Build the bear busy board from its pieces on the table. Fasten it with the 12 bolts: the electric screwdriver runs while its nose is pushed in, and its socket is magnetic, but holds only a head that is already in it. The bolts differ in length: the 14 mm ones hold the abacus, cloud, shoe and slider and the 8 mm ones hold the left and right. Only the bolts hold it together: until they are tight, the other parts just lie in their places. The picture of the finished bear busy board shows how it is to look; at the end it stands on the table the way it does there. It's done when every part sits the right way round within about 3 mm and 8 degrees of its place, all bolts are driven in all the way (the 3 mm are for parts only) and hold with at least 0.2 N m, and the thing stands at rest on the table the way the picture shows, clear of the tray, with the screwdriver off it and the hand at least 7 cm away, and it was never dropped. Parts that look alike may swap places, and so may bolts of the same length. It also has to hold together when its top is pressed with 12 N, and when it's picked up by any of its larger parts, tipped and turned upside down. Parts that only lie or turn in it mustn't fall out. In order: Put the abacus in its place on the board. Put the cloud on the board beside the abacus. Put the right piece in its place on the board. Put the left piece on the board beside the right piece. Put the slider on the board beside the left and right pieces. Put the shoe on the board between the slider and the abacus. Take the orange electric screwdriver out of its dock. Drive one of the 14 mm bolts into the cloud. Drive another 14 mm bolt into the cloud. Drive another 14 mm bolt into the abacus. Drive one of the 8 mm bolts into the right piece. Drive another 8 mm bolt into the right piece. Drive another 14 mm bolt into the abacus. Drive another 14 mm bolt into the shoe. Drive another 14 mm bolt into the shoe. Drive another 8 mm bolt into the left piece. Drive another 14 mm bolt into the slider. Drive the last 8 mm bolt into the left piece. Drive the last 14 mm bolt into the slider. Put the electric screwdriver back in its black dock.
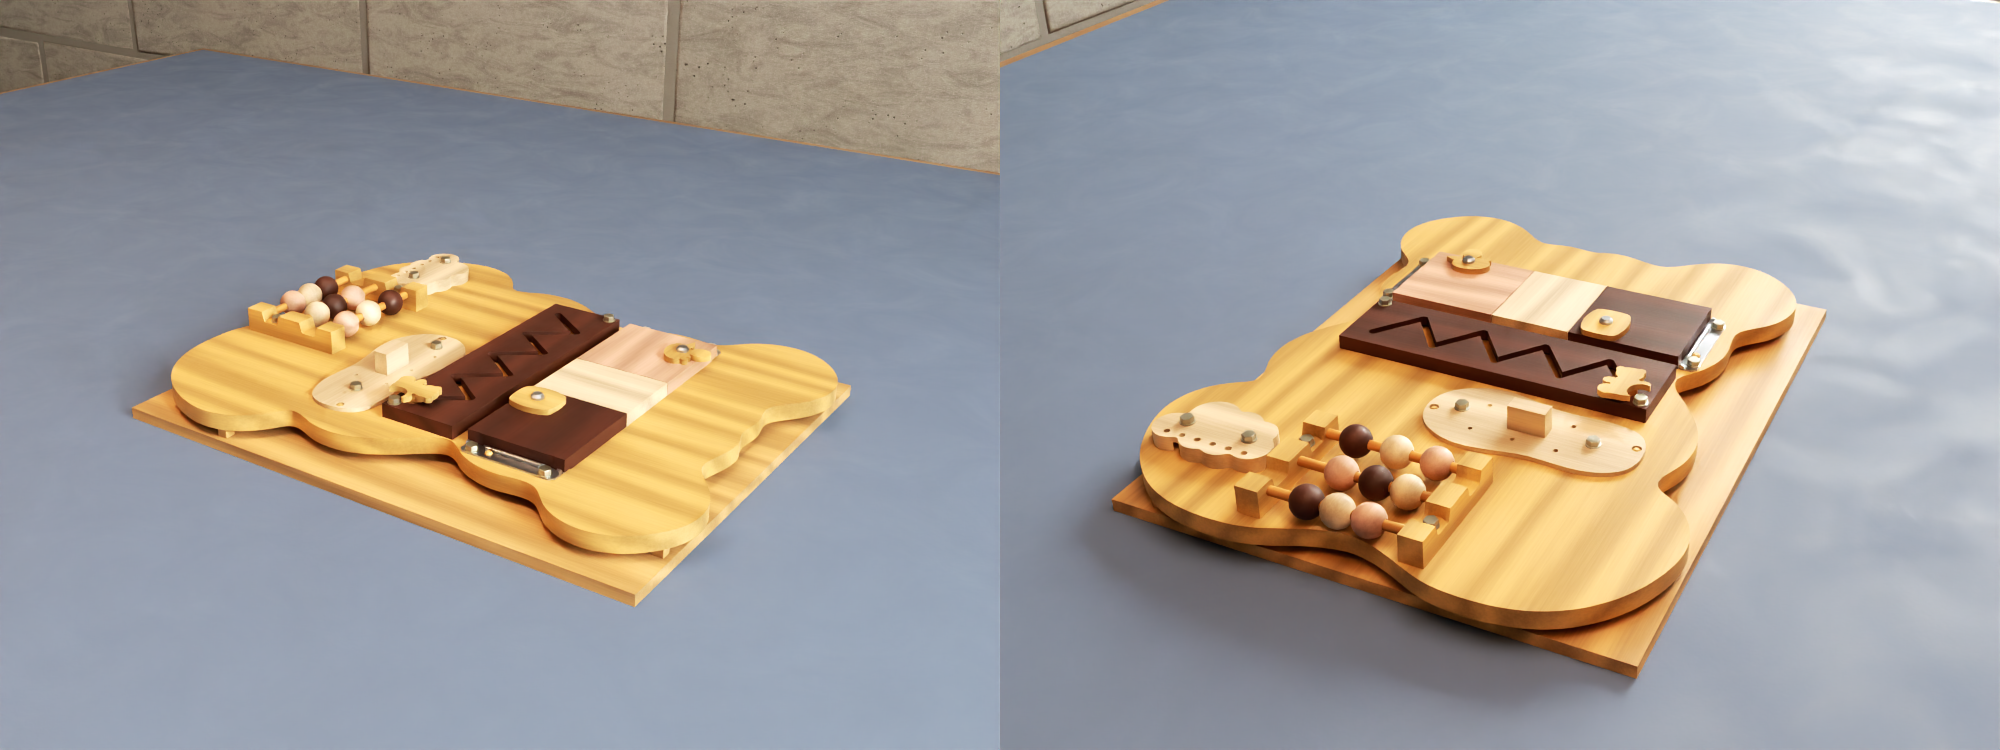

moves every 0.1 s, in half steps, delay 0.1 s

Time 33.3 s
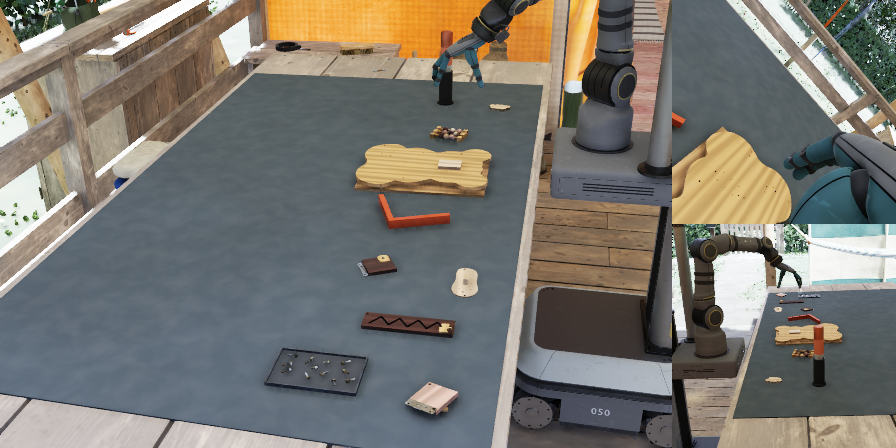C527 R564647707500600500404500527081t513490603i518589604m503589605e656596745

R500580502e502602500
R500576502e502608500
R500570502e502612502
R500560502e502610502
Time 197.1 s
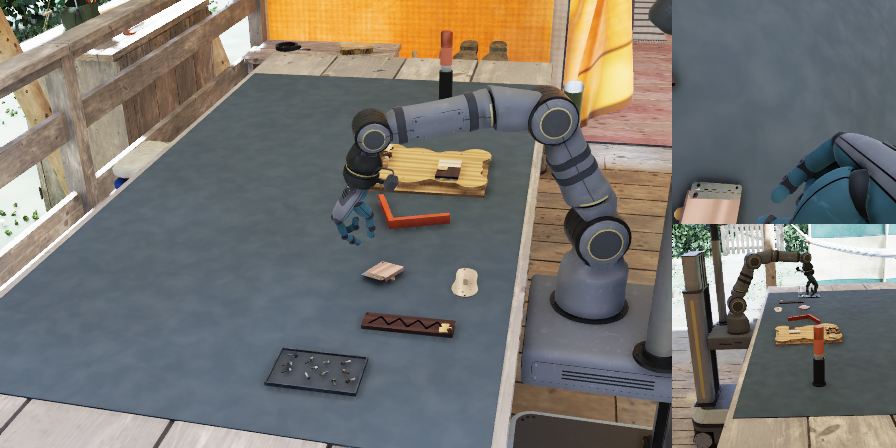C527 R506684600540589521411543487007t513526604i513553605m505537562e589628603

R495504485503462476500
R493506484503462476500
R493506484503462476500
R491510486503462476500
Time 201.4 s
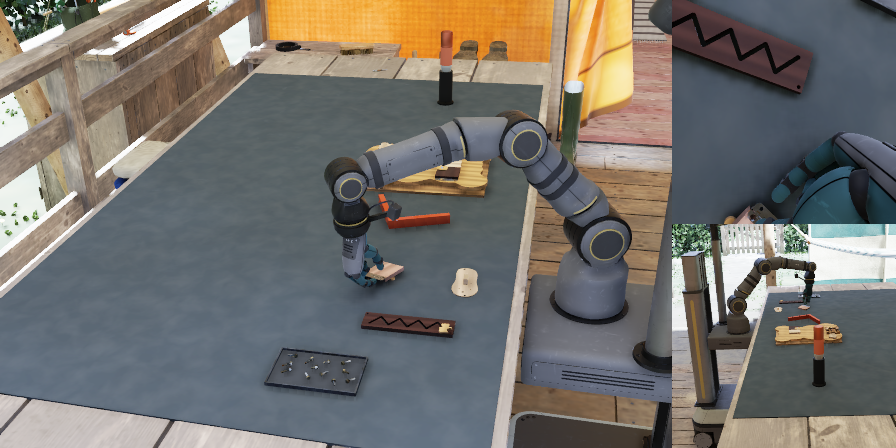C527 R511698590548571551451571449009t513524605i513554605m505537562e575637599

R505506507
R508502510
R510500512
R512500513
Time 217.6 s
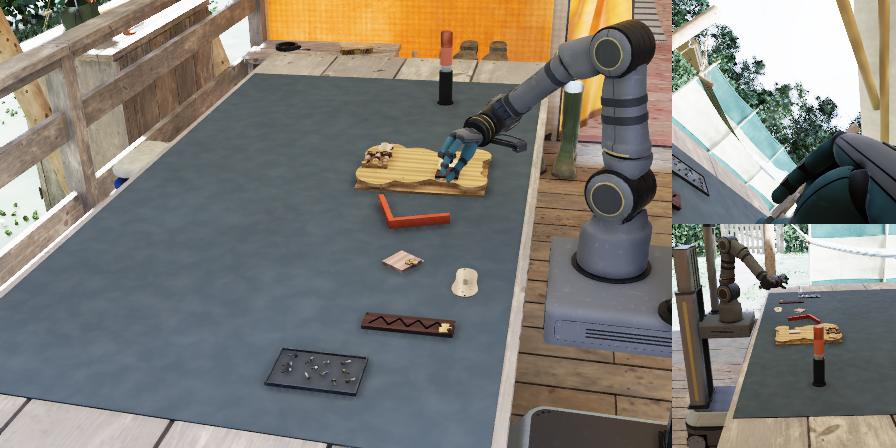C527 R548661622452570447452429449007t513525605i513554606m505537562e621603614

R500476500e483440515
Re485460513
hold
hold
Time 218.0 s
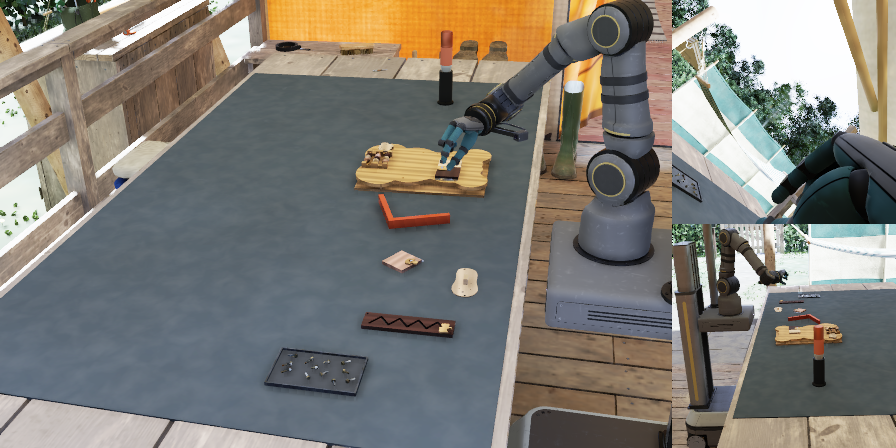C527 R548657622452570447452429449007t513525605i513554606m505537562e620594616

hold
hold
hold
hold
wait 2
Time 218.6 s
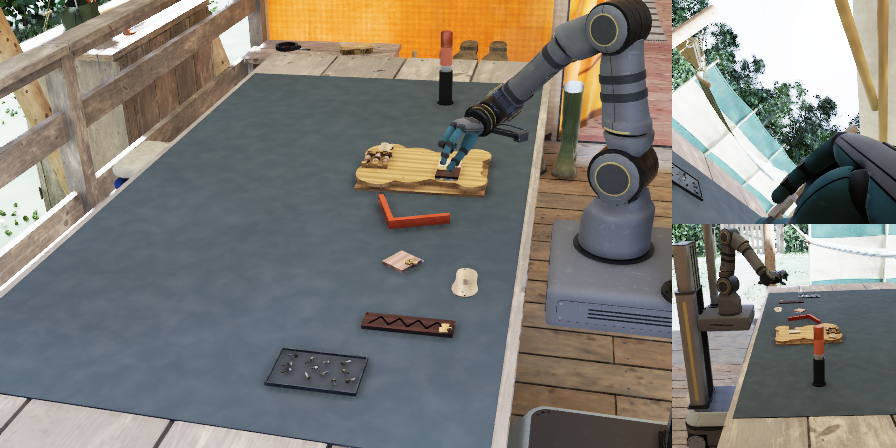C527 R548657622452570448452429449007t513525605i513554606m505537562e619593616

Rt500495501i500506501m500500504
Rt500484502i499518502m499502519
Rt500473500i502526500m497526538
Rt500471498i505527498m496548537
Rt500479497i505519497m499549522
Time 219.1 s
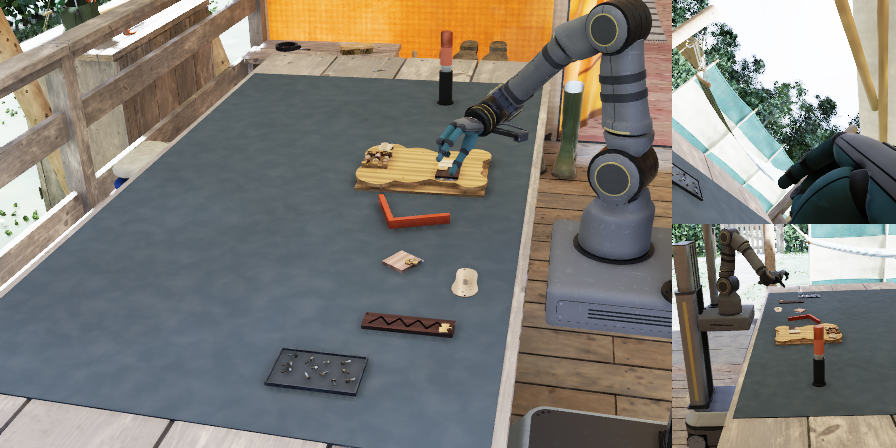C527 R548657622452570448452429449043t512506606i513575607m503548593e619593616

Rm501526505
Rm502512499
hold
hold
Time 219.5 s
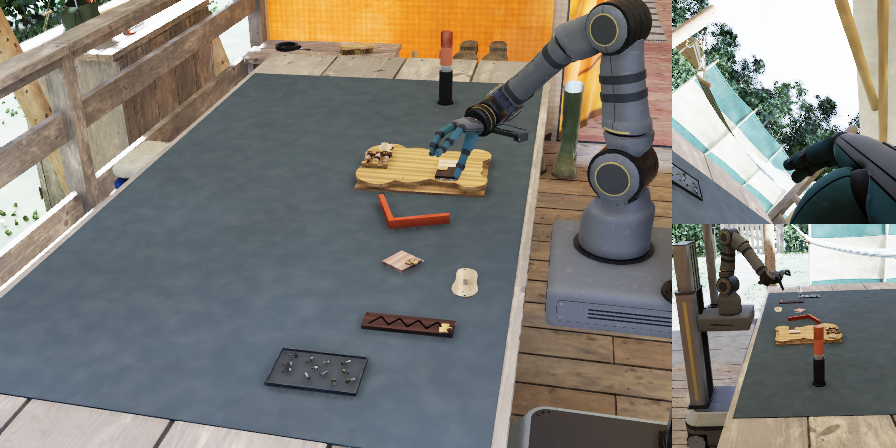C527 R548657622452570448452429449081t512490603i517588605m504587605e619593616

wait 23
Rt500502500i500499500m500499500
R494510501500506492500t500508501i500493501m500493500
R485528503496514481500t500508501i501489500m500488500
R479544504496522471500t500507500m500489500
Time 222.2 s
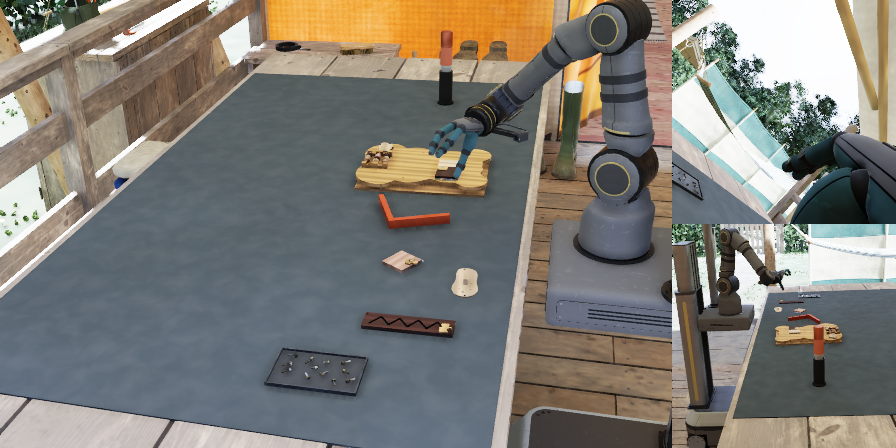C527 R547658622452571448450430449080t513493604i517584606m504587605e619593616

R476552505495526466500t500505500m500495500
R476554505495528466500t500504500i500500499m500497500
R476554505493526466500t500505500i500498500m500497500
R476552505493526464500t500502500i499500500m500499500
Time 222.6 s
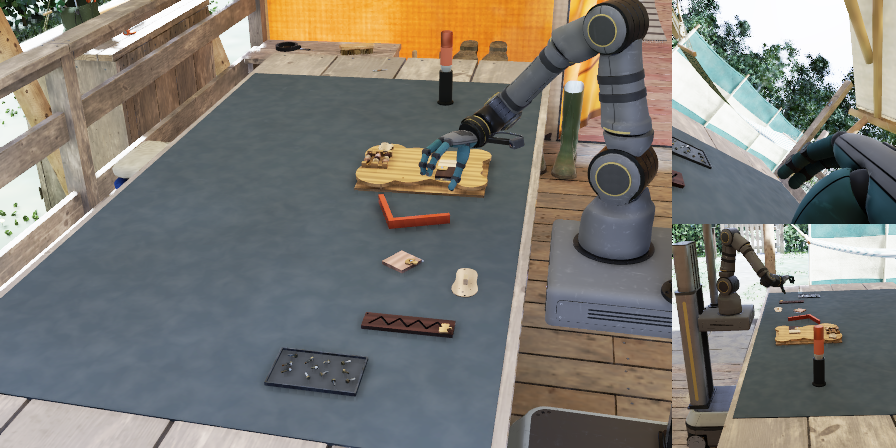C527 R544667623460578452431440460063t513501604i518576605m504577605e618593616

R474550505493526464500i500501500
R474548505493526464500
R472550504493526466500
R472552504493526466500
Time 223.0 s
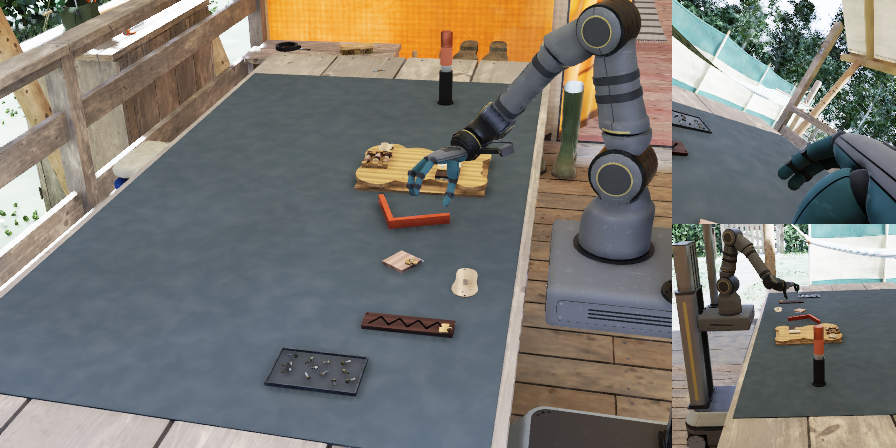C527 R540676624471583453414456476060t513503604i518576605m504576605e615594617

R471554504493526466500
R469554500495526466500e463510500
R470554496497528469500
R473548492502530472500
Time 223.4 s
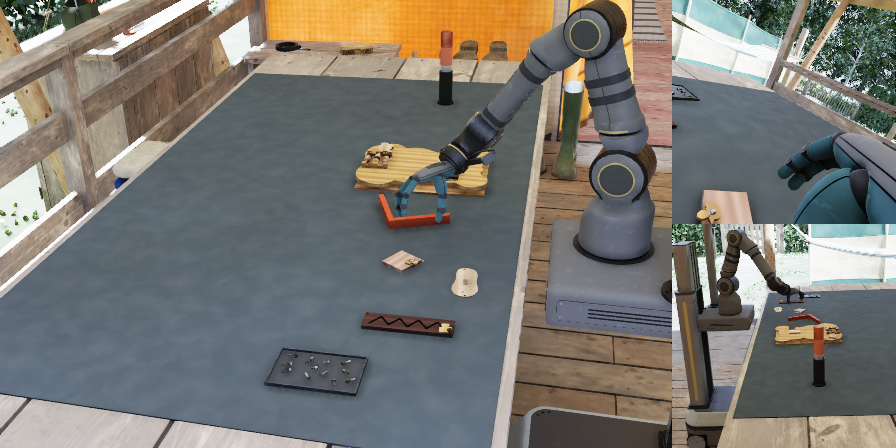C527 R535686624482586453403475492060t513503604i518576605m504576605e609595619

R479538491507534475500
R486526489511536478500
R493516486514536481500
R497508487518536483500
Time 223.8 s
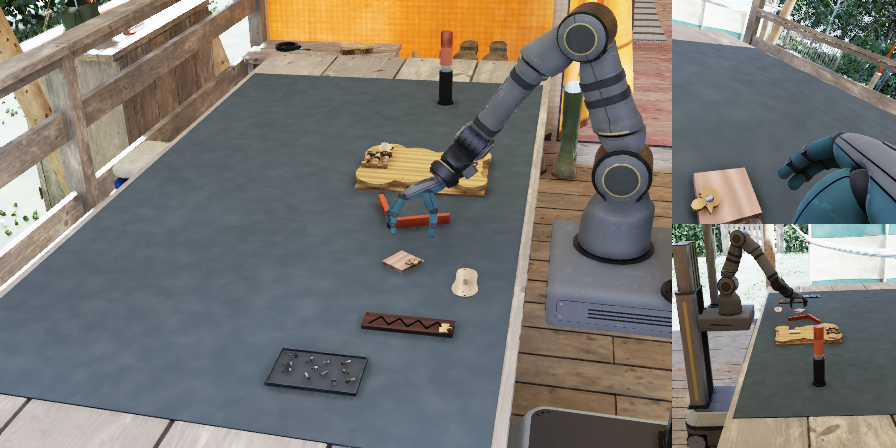C527 R531694622488590458401492512060t513503604i518576605m504576605e607596616

R499502487520536484500
R499498487519536486500
R499496487519538486500
R501492488519538486500
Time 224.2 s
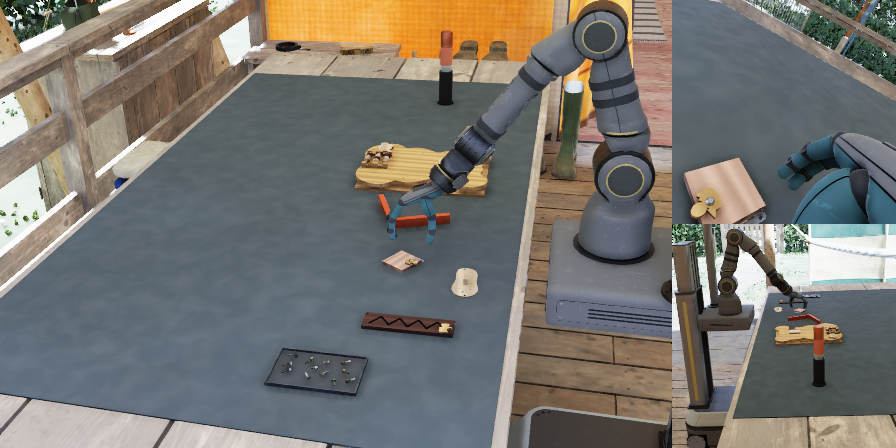C527 R531695620490595471406500533060t513503604i518576605m504576605e611594612

R501488488521536486500
R503486488521536488500
R501484488521536488500
R500484490521538488500
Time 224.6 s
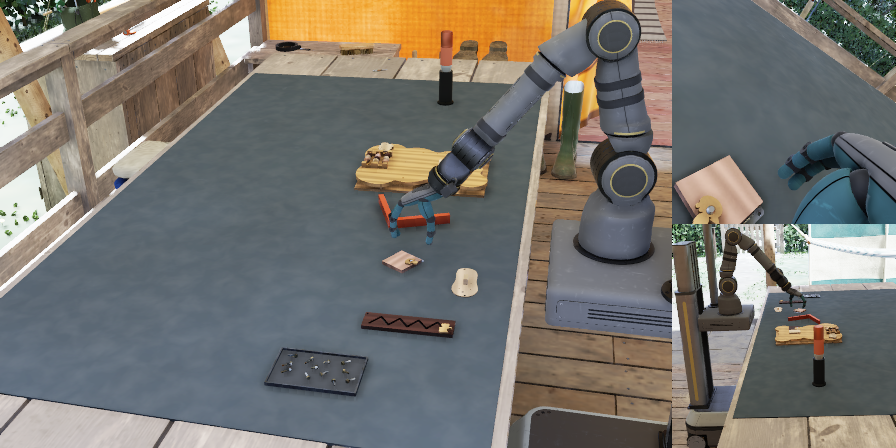C527 R531694618493599485416502555060t513503604i518576605m504576605e614593609

R500486490521538488500
R500490492516530491500
R501496494
hold
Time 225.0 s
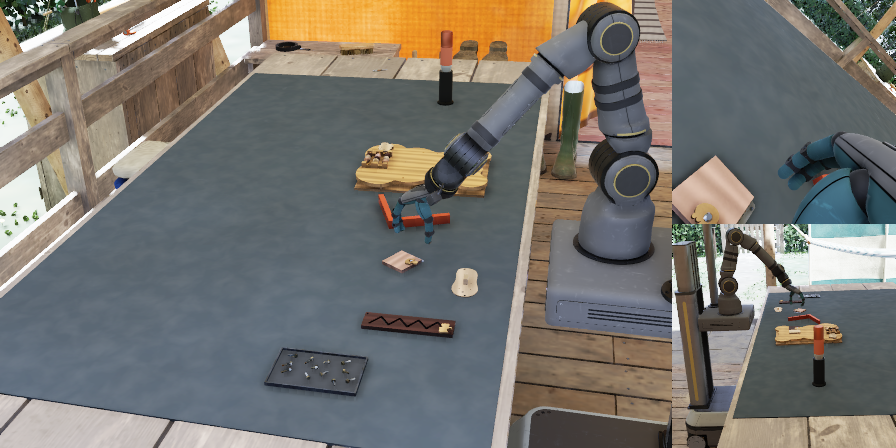C527 R531691616498600499431499572060t513503604i518576605m504576605e611594607

hold
hold
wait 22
R496502499
R484514488
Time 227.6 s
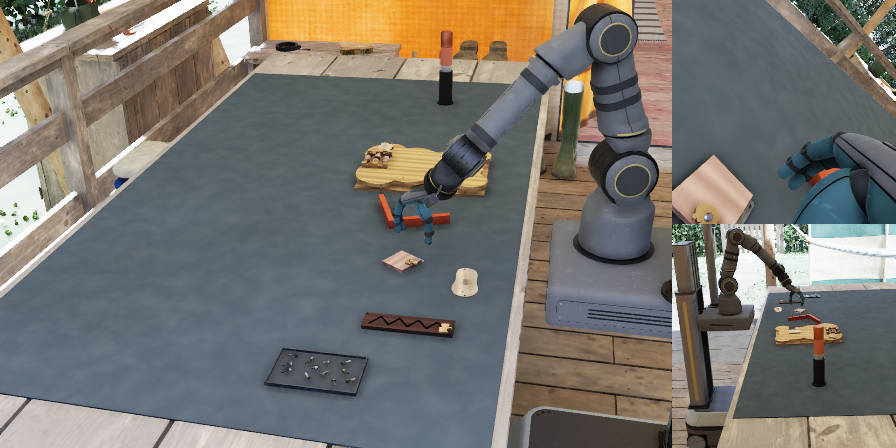C527 R531691616499600500432499574060t513503604i518576605m504576605e611594607

R471530475
R464540470
R467540472
R477536483
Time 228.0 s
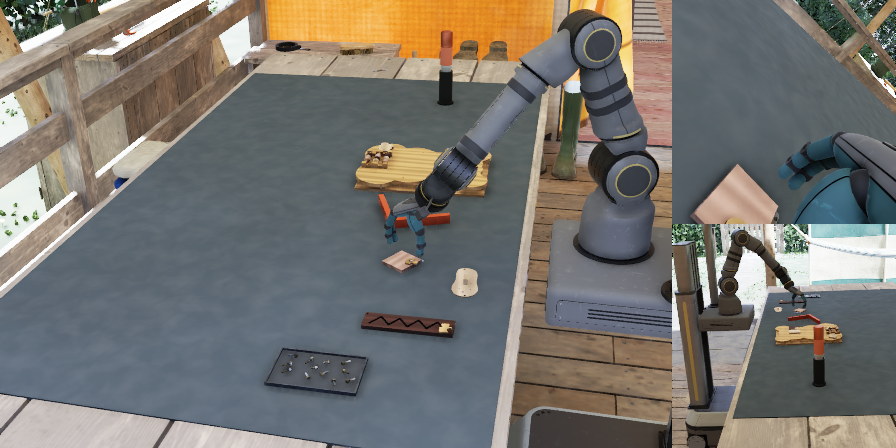C527 R526697612499600500432499574060t513503604i518576605m504576605e604596606

R490530492
R497524497
R500516500
R500510502
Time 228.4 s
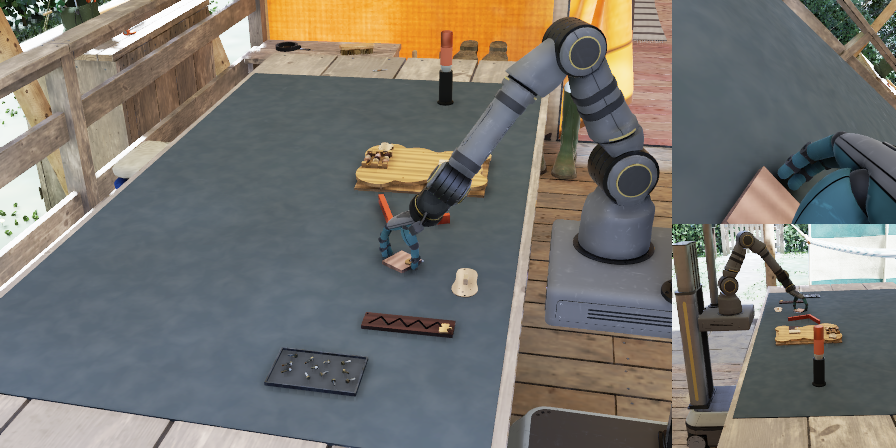C527 R524702610499600500432499574060t513503604i518576605m504576605e598599605

hold
hold
Rm499501500
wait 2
Rt500499500m499501501
hold
R502502502t500506500i500495500m500496500
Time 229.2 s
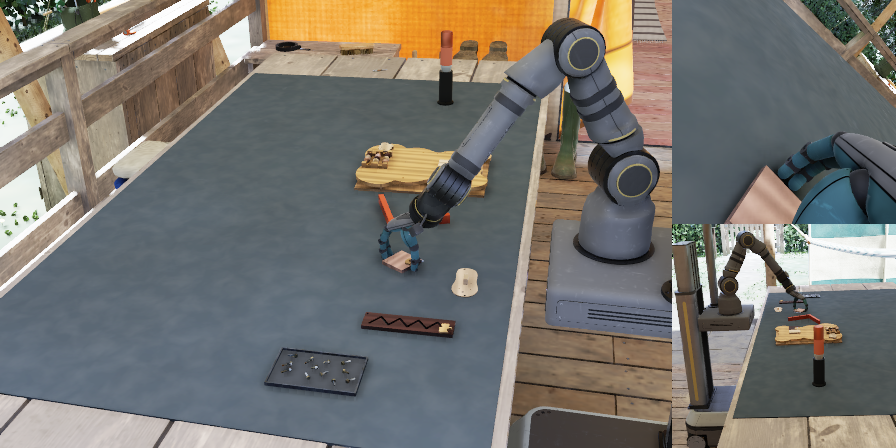C527 R524702610498600500432499574061t512503604i518576605m503576605e597599605

Ri500494500m500495500
Ri500494500
Rt500506500i500494500m500495500
Rt500506500i500494500m500495500
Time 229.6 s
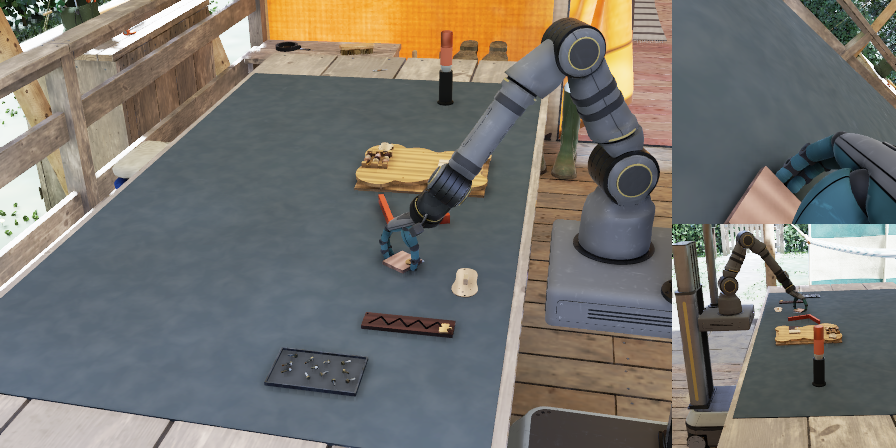C527 R524702610498600500432499574054t513505604i518570605m503573605e597599605

Rt500501500i500499500
Ri500501500m500495500
Rm500495500
hold
Rt500505500i500498500m500499500
Rt500510500i500494500m500498500
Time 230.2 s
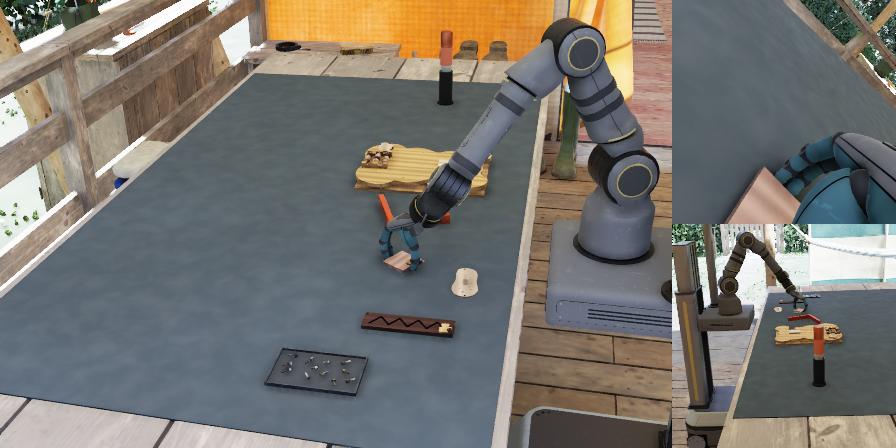C527 R524702610498600500432499574051t513505604i518569605m503569605e597599605

Rt501515499i499492499m500496499
hold
Rt501515499i500492499m500495499
hold
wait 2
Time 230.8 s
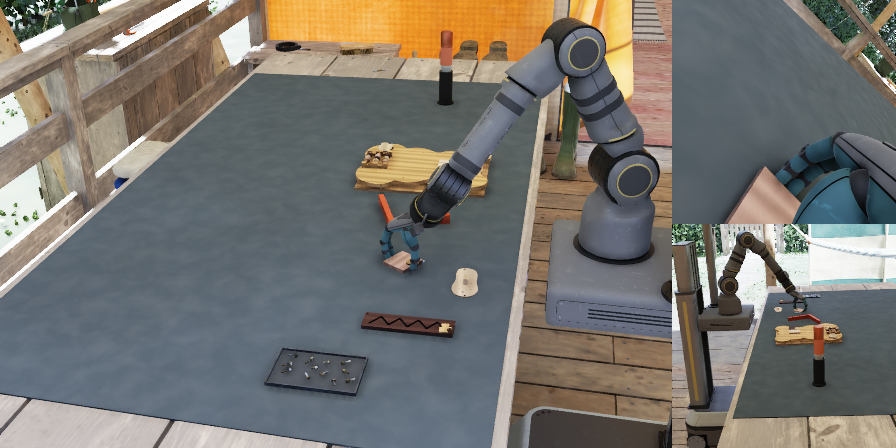C527 R525702610499600500432499574049t513507604i518568605m503569605e597599605

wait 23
Rt501513500i499493500m500496500
Rt500511500i499494500m500497500
Rt500510500i499495500e496502509
R500502502t500508500i500496500m500498500
R500500502e497502514
R502498502t500507500
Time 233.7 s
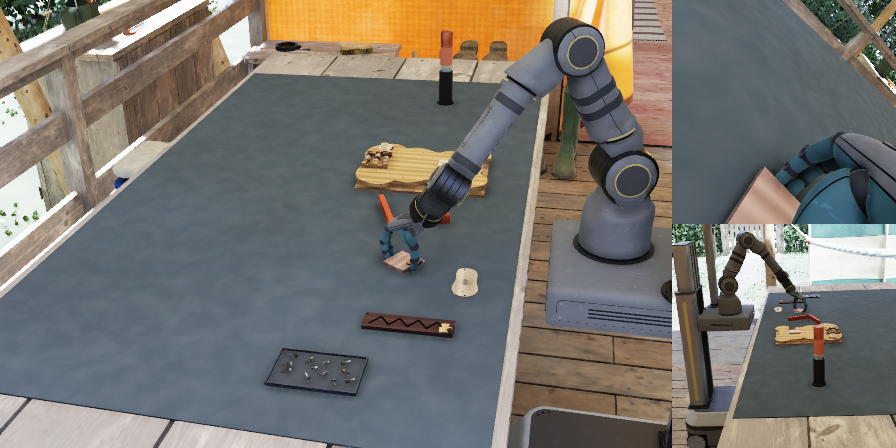C527 R524702610499600500432499574049t512507604i518568605m503569605e597599606

R500494502
R500490502i500496500
R500482502t500506500
R502476502
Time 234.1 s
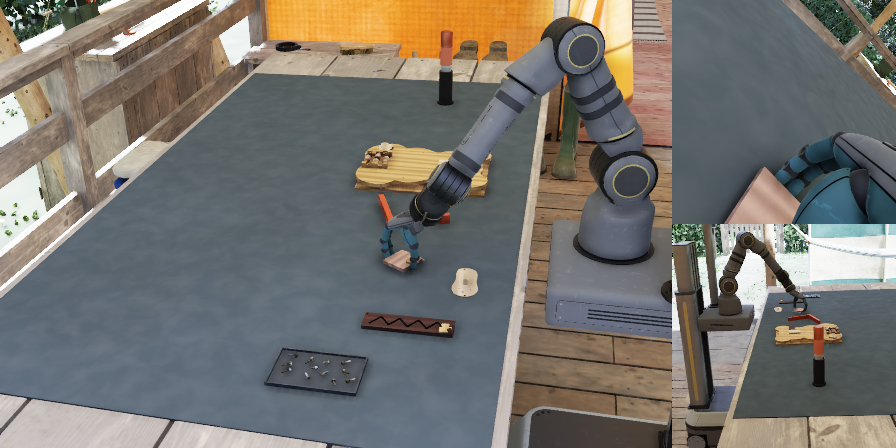C527 R524701610499600500432499574050t512507605i518569606m503569605e598599607

R501466504
R500460508502500502500
R502456521503498507500
R505456532502498511500
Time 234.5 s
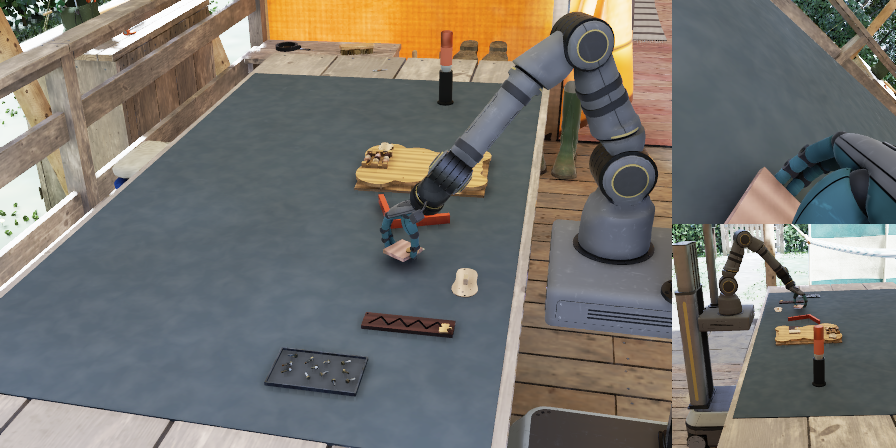C527 R525695611498600501432498574050t512506605i518569606m503569605e601597607

R509456551503496515500
R510456566504496517500
R512458578506496520500
R512460586508494520500
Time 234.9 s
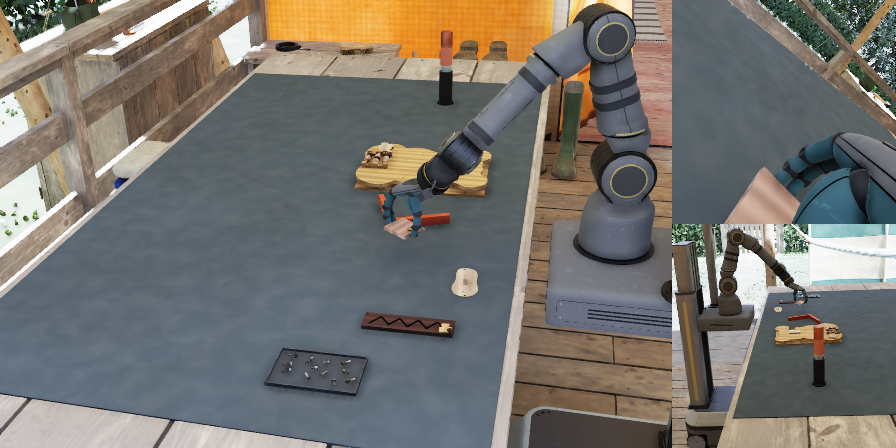C527 R526687621488599503431490572050t512506605i518568606m503569605e610594608

R513466593508492518500
R514470595509492516500
R516474596508490510500
R518476596509490506500
